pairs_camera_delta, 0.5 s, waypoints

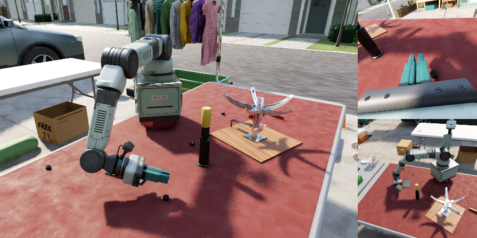R -43 182 805, 96 25 9, -2 40 -91, 6. Camera 548, 1 -92 -40

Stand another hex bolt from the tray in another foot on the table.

position x=+1 y=+18 z=+8 rotation rx=-0.4 ry=-0.1 rz=-0.3 grip=-6
